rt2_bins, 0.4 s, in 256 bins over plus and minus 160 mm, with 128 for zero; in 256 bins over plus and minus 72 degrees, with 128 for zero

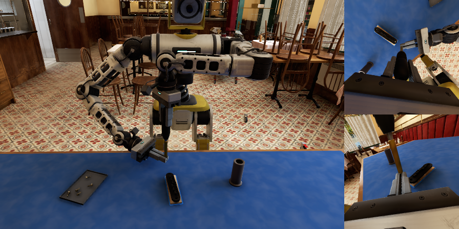R 345 -93 65, 50 86 -14, 86 -50 -1, 4. L 351 -88 235, 0 -1 -100, -86 -50 1, 31. Base. Camera 1024 -98 588, -90 4 -44, 4 100 2

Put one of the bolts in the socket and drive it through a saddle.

0 128 128 128 128 128 128 241 128 128 128 128 128 128 255 128 128 128
